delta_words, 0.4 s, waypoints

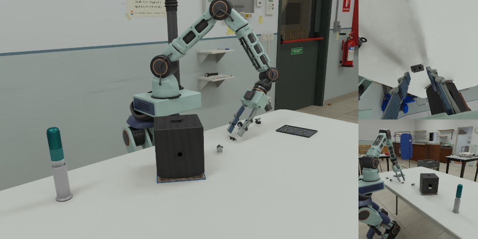R 221 414 1225, -57 72 -39, 57 0 -82, 50. Base. Camera 1216, -1 28 96, 100 5 0

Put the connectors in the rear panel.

R left 6 down 4 near 5 cw 1
